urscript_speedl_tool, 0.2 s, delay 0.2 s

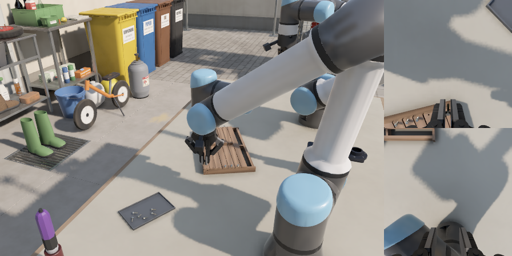R 382 431 1331, 1 100 0, -8 1 100, 30. L 33 588 901, 2 100 4, -98 1 21, 6. Camera 1454, -1 47 88, 100 2 0

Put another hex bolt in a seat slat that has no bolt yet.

speedl(in_tool([0.000, 0.000, 0.000, 0.00, 0.00, 0.00]), a=5) # right
rq_move(165) # right
speedl(in_tool([-0.061, -0.080, 0.030, -0.08, -0.54, -0.44]), a=5) # left
rq_move(240) # left
